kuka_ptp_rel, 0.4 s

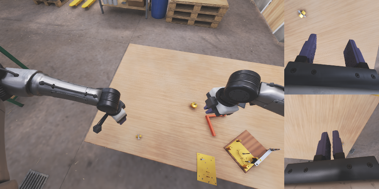R joints 96 56 -97 119 92 -87 -42, 450 -252 290, 0 0 -100, -97 -26 0, 9. L joints 100 40 -118 127 83 -68 51, 391 156 197, 0 0 -100, 58 81 0, 60. Torso joints 359. Base. Head 8 60. Camera 226 10 731, 50 7 -87, 14 -99 0

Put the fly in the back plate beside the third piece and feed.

R: PTP_REL {A1 3.39, A2 -0.25, A3 -1.16, A4 -0.13, A5 2.47, A6 -0.49, A7 -0.07}
R: GRIP(9.3)
L: PTP_REL {A1 -6.28, A2 -7.94, A3 -0.31, A4 -0.12, A5 -7.00, A6 0.75, A7 34.87}
SET_torso({t1 -7.4})
